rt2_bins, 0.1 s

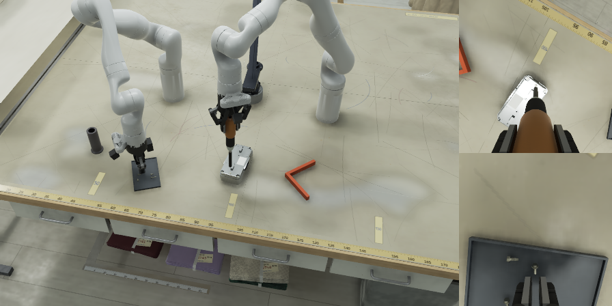R 520 -312 41, 0 -1 -100, -84 -54 0, 7. L 489 14 281, 0 0 -100, 47 -88 0, 36. Camera 1592 259 1328, -68 -15 -72, -21 98 -1

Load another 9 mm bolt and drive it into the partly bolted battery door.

0 128 128 126 128 128 128 231 128 128 128 128 128 128 254
